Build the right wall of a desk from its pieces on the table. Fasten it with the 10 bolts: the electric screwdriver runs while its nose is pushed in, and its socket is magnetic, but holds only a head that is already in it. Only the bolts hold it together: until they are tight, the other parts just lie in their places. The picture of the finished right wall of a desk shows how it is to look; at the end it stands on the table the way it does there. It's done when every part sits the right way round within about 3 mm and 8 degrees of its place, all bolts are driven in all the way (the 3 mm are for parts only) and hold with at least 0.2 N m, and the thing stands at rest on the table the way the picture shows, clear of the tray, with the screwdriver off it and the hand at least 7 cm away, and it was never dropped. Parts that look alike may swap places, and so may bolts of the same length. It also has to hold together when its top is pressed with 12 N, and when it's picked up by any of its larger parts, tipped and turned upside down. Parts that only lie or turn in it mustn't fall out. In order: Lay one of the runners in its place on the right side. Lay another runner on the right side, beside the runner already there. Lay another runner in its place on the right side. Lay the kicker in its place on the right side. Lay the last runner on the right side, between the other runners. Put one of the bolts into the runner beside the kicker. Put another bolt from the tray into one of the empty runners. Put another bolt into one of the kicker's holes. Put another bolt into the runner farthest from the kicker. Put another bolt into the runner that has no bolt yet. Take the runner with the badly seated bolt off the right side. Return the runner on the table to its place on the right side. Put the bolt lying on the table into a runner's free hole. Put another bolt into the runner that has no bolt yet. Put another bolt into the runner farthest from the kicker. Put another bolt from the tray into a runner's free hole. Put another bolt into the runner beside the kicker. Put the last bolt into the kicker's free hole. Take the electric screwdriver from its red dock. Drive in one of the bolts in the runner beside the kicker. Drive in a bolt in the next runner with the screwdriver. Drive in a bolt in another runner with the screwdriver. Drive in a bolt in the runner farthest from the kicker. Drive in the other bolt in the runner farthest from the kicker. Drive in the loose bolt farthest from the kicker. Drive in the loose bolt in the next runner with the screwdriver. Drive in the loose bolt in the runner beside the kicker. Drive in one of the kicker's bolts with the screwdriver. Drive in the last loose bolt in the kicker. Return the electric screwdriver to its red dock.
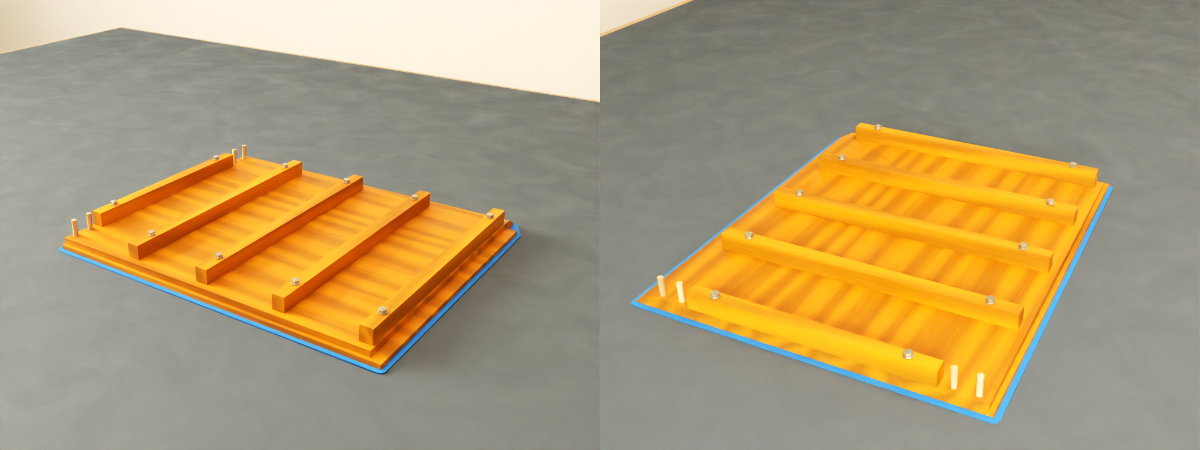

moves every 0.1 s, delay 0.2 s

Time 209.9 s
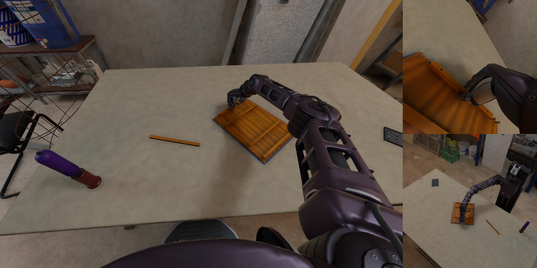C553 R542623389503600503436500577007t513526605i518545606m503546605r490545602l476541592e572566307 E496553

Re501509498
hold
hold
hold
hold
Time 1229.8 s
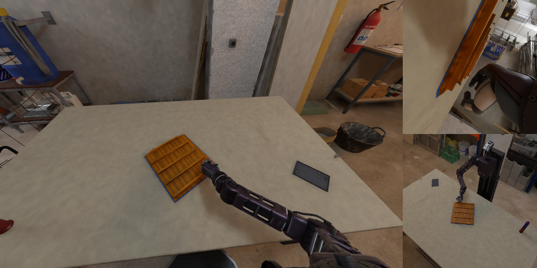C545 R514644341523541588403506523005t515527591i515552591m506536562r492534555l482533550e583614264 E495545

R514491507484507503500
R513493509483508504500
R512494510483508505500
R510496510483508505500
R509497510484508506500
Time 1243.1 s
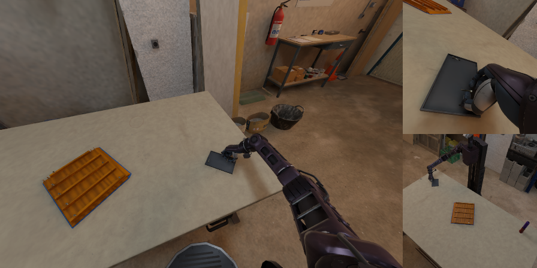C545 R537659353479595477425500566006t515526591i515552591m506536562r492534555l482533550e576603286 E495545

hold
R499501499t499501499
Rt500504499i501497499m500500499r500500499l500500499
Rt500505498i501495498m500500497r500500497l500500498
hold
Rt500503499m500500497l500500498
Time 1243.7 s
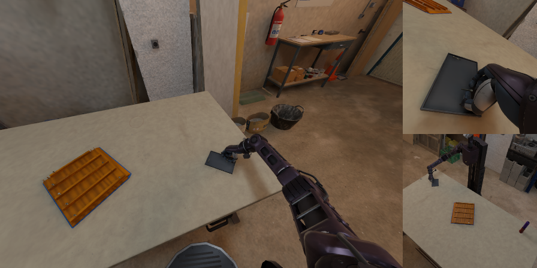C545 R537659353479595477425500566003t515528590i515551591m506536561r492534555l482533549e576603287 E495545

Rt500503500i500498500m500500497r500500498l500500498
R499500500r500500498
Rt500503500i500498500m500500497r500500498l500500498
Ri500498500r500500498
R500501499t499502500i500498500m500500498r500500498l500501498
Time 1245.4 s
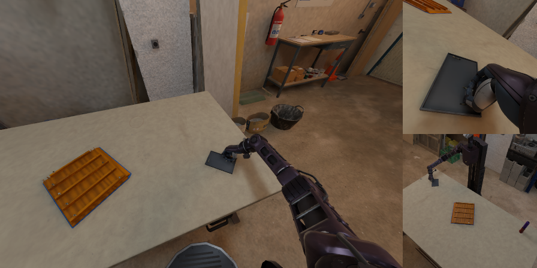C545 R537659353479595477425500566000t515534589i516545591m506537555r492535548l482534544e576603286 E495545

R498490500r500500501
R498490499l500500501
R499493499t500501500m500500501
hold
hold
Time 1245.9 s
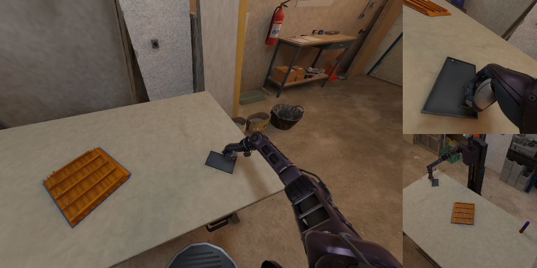C545 R537655353479595477425500566000t515534589i516545591m506537555r492535549l482534544e578602286 E495545

Rt500502499
hold
hold
hold
hold
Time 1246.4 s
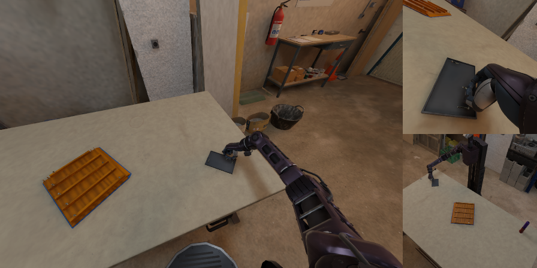C545 R537655353479595477425500566000t515534590i516545591m506537556r492535549l482534545e578602286 E495545

hold
hold
hold
hold
Rm500500501
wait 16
Rt500501500
hold
hold
hold
Rt500502499
Ri500498499
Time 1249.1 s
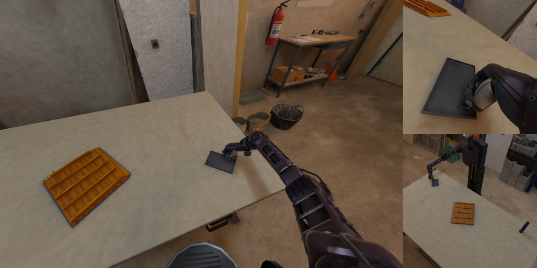C545 R537655353479595477425500566000t515534590i516545591m506537556r492535549l482534545e578602286 E495545

hold
hold
hold
hold
R500498499
R500494499
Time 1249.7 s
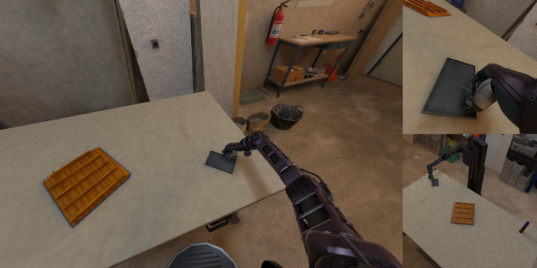C545 R537655353479595477425500566000t515534590i516545591m506537556r492535549l482534545e578602286 E495545

R499489499
R498484500501500499500
R496481503503500497500
R494480507506500495500
R491481512508500492500
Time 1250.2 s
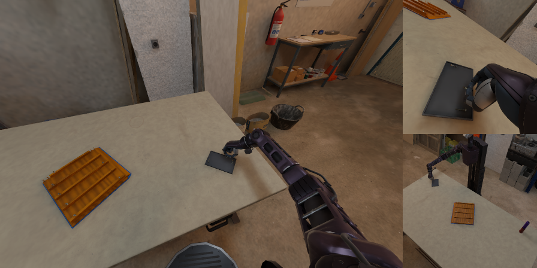C545 R536648354481596479425500566000t515534590i516545591m506537556r492535549l482534545e580600286 E495545

R488485515510500489500
R486488516511500488500
R486489516513500488500
R487490514513500487500
R487492512514500487500
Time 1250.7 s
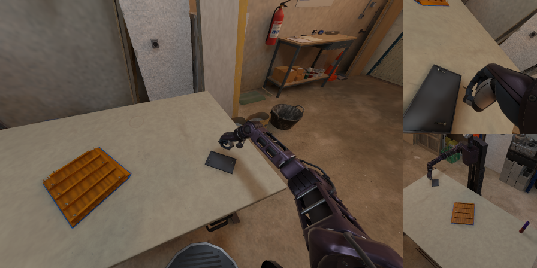C546 R532641363500600497425502566000t515534590i516545591m506537556r492535549l482534545e578597290 E495545

R487493510514500488500
R489495507514500488500t501501500
R490496505513500489500
R491497504512500491500
R493498503509500493500
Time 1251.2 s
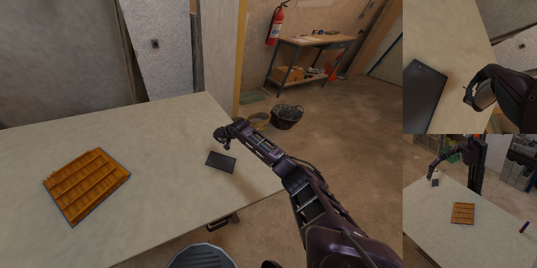C545 R526638369523595522426503567000t516534590i516545591m506537556r492535549l482534545e574597292 E495545

R496499501506500494500t500502499
R498499501504500496500
R498499500
hold
Ri501498499
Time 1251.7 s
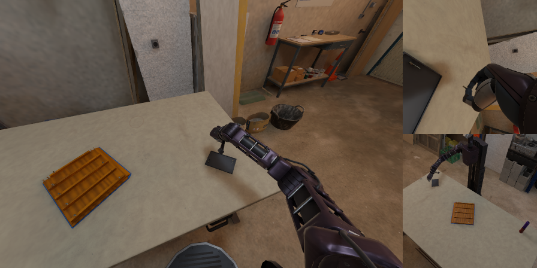C545 R525637371531590531426502567000t516534590i516545591m506537556r492535549l482534545e573599292 E495545

hold
hold
B500500505
B500500515
B500500526
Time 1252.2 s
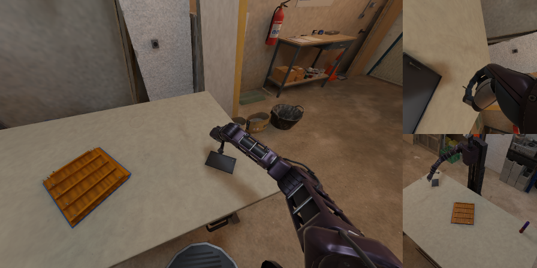C545 R525637371531590531426502567000t516534590i517545591m506537556r492535549l482534545e572599292 E495545

B500500537
B500499547
B500499556
B500499564
B500499570
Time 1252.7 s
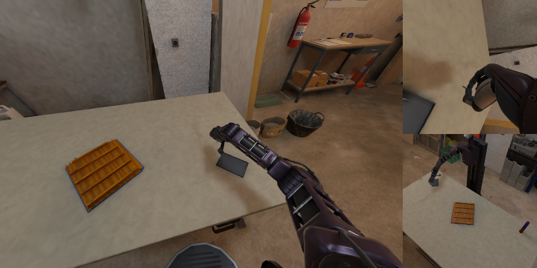C545 R525637371531590531426502567000t516534590i517545591m506537556r492535549l482534545e572599292 E495545

B500499574
B499500577
B499500578
B500499579
Ri500498499 B500499577
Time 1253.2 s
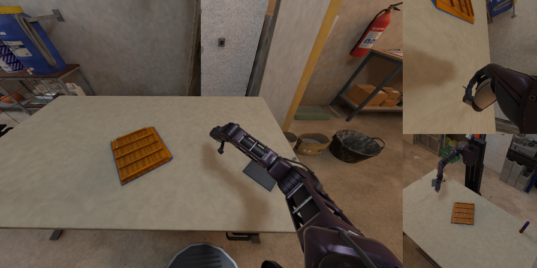C546 R525637371531590531426502567000t516534590i517545591m506537556r492535549l482534545e572599292 E495545

B500499572
B500499565
B500499558
B500500550
B500500540
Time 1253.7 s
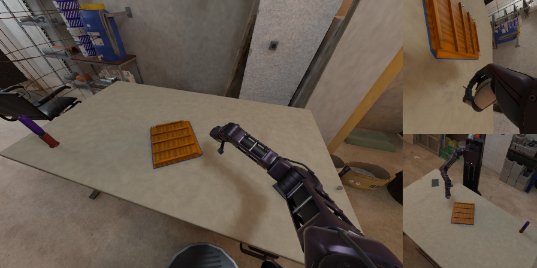C546 R525637371531590531426502567000t516534590i516545591m506537556r492535549l482534545e573599292 E495545

B500500530
B500500518
B500500507
hold
hold
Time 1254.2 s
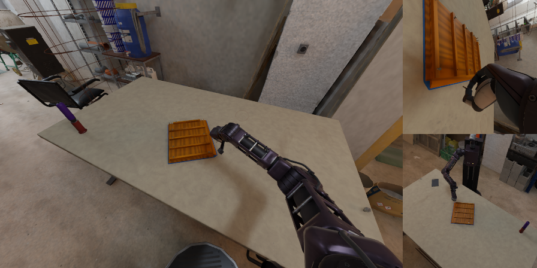C546 R525637371531590531426502567000t516534590i516545591m506537556r492535549l482534545e573599292 E495545

hold
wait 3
Ri500498499
hold
hold
hold
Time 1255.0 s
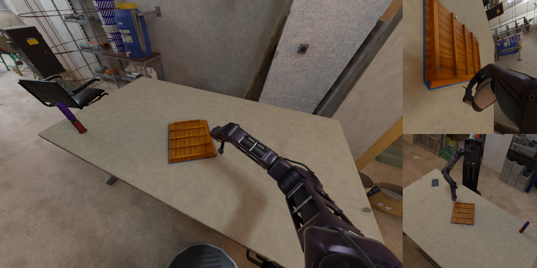C545 R525637371531590531426502567000t516534590i516545591m506537556r492535549l482534545e573599292 E495545

hold
R498500500501500499500
R496500502503500497500
R492501504505500495500
R489502505508500493500
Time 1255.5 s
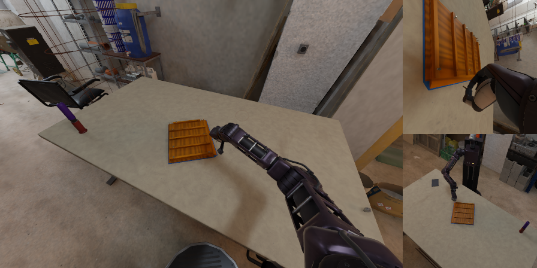C545 R524637371533589533426502567000t516534590i516545591m506537556r492535549l482534545e572599292 E495545

R486503506510500491500
R485503507512500489500
R484503507513500488500
R486503506514500488500
R487503506514500488500
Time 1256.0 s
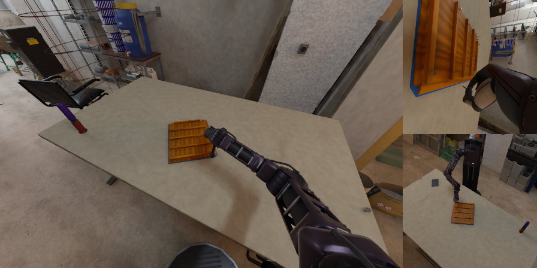C546 R517639376549572550427503568000t516534590i516545591m506537556r492535549l482534545e563603293 E495545

R488503506513499488500
R489504505513499489500
R490505504513499490500
R491505504511499491500
R492505502508499492500
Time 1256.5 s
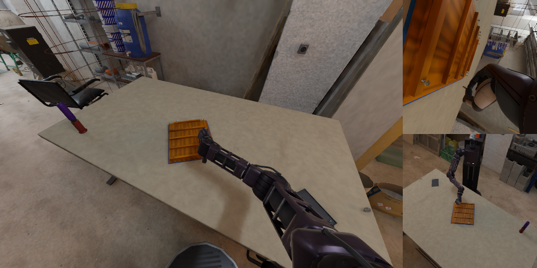C545 R513640380560549563426502568000t516534590i516545591m506537556r492535549l482534545e554607293 E495545

R494504501505500495500
R497504500503500497500
R498502500
hold
hold
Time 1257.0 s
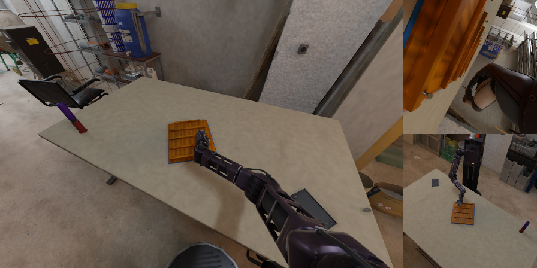C545 R511642381563538568426502567000t516534590i516545591m506537556r492535549l482534545e549608292 E495545

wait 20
Rt501503498
hold
hold
hold
hold
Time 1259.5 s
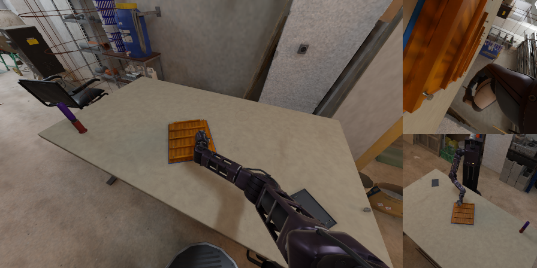C545 R511642381563538568426502567000t516534590i516545591m506537556r492535549l482534545e549608292 E495545

hold
hold
hold
Rt500502499
hold
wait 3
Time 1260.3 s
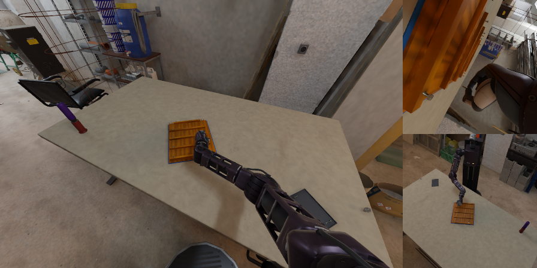C545 R511642381563538568426502567000t516534590i516545591m506537556r492535549l482534545e549608292 E495545

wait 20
Rt499503499
hold
hold
hold
hold
hold
hold
hold
Rt501502498
hold
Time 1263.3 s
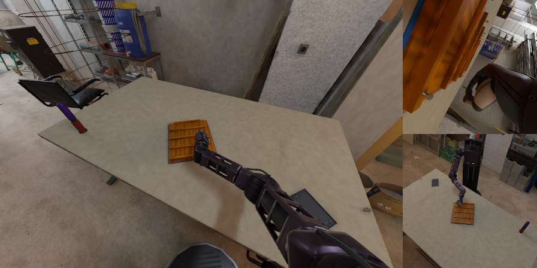C545 R511642381563538568426502567000t515534590i516545591m506537556r492535549l482534545e549608292 E495545

hold
hold
hold
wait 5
R499501499500500499500
R499503498500500496500
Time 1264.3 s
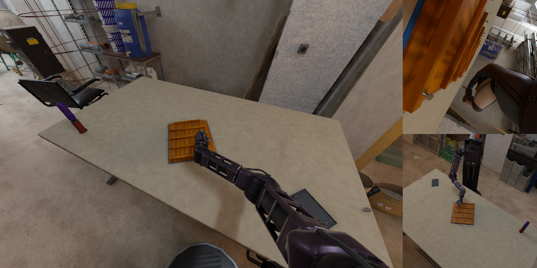C545 R511642381563538568426502567000t516534590i516545591m506537556r492535549l482534545e549608292 E495545

R499505498500500494500
R499504499499500495500
R498502499499500497500
R499501499500500498500
R499500499
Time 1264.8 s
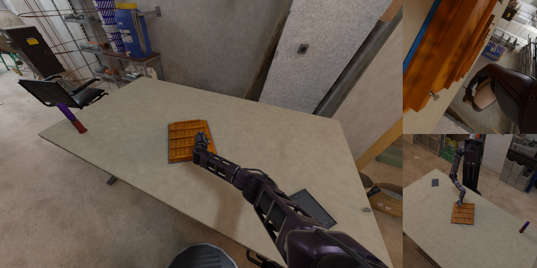C545 R511644381566534567427508567000t516534590i516545591m506537556r492535549l482534545e547608292 E495545

hold
hold
Re499504496
hold
hold
hold
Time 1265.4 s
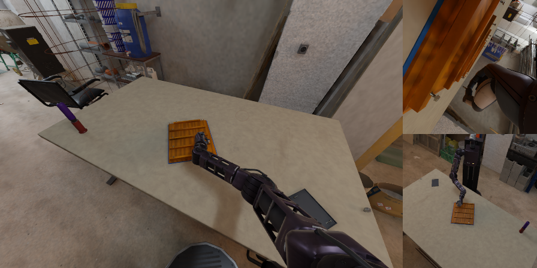C545 R510644381566534567427509567000t516534590i516545591m506537556r492535549l482534545e546609291 E495545

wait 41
Rt500502499
hold
hold
hold
hold
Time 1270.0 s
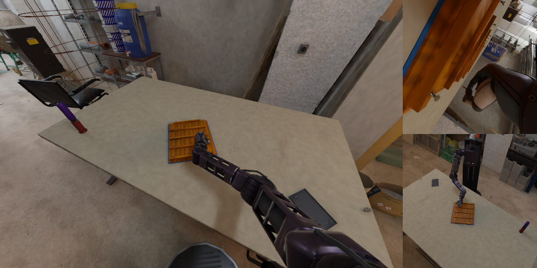C545 R511644381566534567427509567000t516534590i516545591m506537556r492535549l482534545e546609291 E495545

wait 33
R500501499t499502499
R500505499499500501500
R499509499499500502500
R499509500
R499507500499500501500
R499504499
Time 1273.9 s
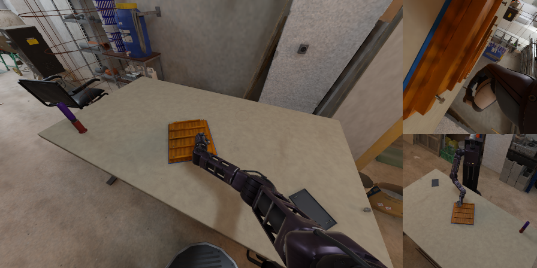C545 R511647381565535567426508567000t515534590i516545591m506537556r492535549l482534545e545610291 E495545

R499502499
R499501499
hold
hold
hold
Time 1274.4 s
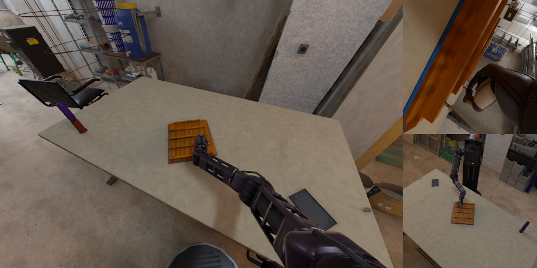C545 R511649381565536567426508567000t515534590i516545591m506537556r492535549l482534545e545610291 E495545

Re496506493
hold
hold
hold
hold
hold
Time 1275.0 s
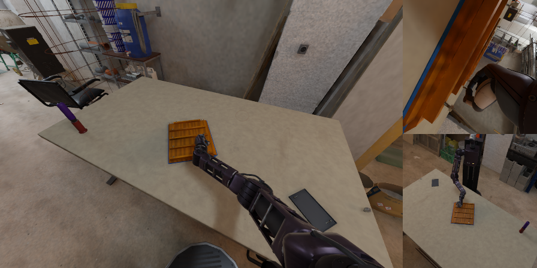C545 R511649381565536567426508567000t515534590i516545591m506537556r492535549l482534545e543612289 E495545

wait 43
R499500499
R499501499
R499501499
R499501499
R499501499
R499501499
Rt500501500i500499500
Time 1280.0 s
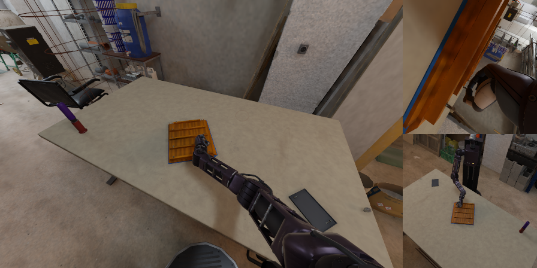C545 R511650381565536567426508567000t515534590i516545591m506537556r492535549l482534545e543612289 E495545

R500501500t500499500i500501500
Rt500496500i500503500
R499499499t500494500i499506500
Rt500494500i499506500m500500503r500499503l500499502
Rm500499504r500499504l500499504
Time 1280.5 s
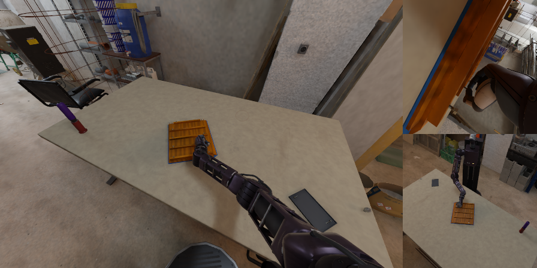C545 R511650381565536567426508567000t515532590i516547591m506537556r492535549l482534545e543612289 E495545

Rm500499504r500499504
Ri500501501m500500503r500500503l500500503
Rt500499501r500500502
hold
Rr500500501
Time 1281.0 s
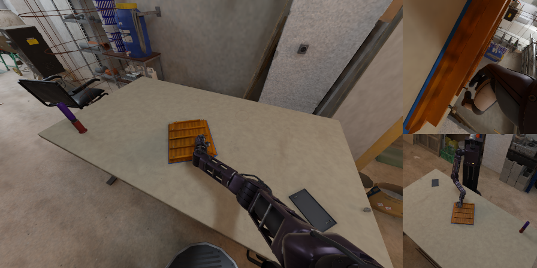C545 R511650381565536567426508567005t515527590i515552591m506536561r492534554l482533549e543612289 E495545

hold
Rm500500501e490510488
hold
hold
hold
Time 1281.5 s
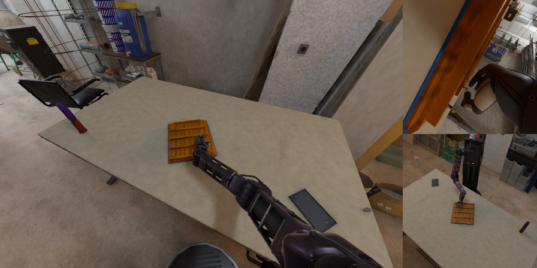C546 R510650381565537566426508567006t515527591i515552592m506537562r492534555l482533550e540614286 E495545

hold
hold
hold
hold
hold
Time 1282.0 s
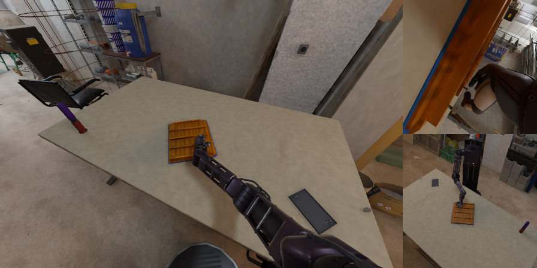C545 R511650381565536567426508567006t515527591i515552592m506537562r492534555l482533550e540614286 E495545

hold
hold
hold
hold
hold
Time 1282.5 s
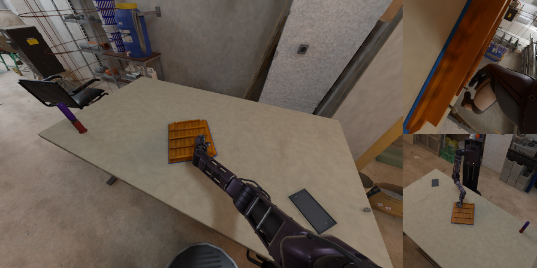C545 R511650381565536567426508567006t515527591i515552592m506537562r492534555l482533550e540614286 E495545

hold
hold
hold
hold
hold
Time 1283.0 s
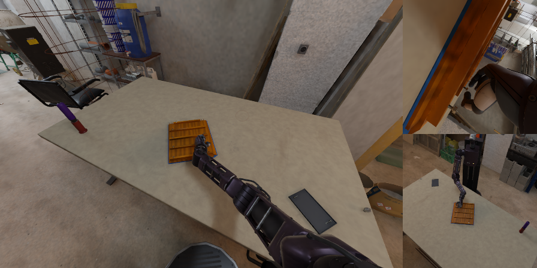C545 R511650381565536567426508567006t515527591i515552592m506537562r492534555l482533550e540614286 E495545

hold
hold
hold
hold
hold
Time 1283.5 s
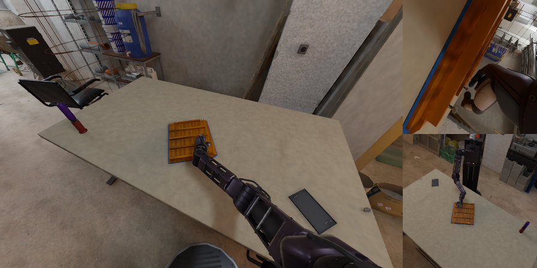C545 R511650381565536567426508567006t515527591i515552592m506537562r492534555l482533550e540614286 E495545

hold
hold
hold
hold
hold
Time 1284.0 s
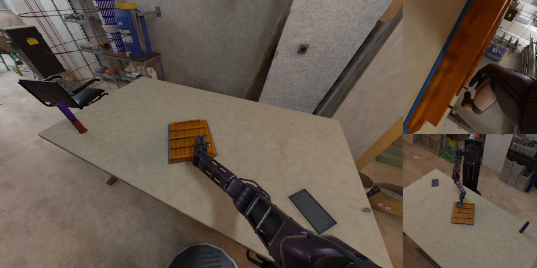C545 R511650381565536567426508567006t515527591i515552592m506537562r492534555l482533550e540614286 E495545

hold
hold
hold
hold
hold
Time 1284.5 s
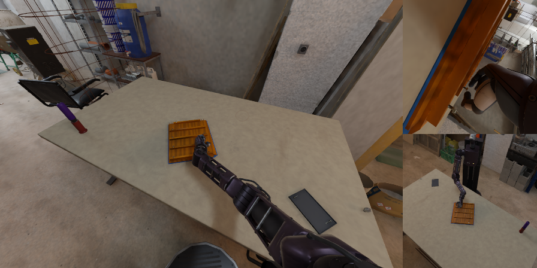C545 R511650381565536567426508567006t515527591i515552592m506537562r492534555l482533550e540614286 E495545

hold
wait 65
R500495499
R501491498499500501500
R504487497498500502500
R508484496496501504500
